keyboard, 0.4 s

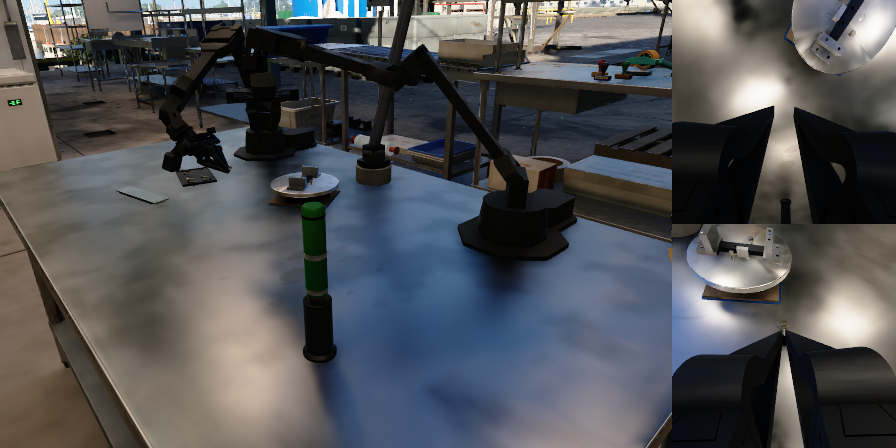R -288 354 1171, 70 65 -30, -26 -16 -95, 3. L -160 245 1053, -1 100 0, 98 1 18, 18. Camera 438, -1 40 92, 100 3 0

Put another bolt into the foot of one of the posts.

R> d41 r25 s50 k1 e2 l15 x3
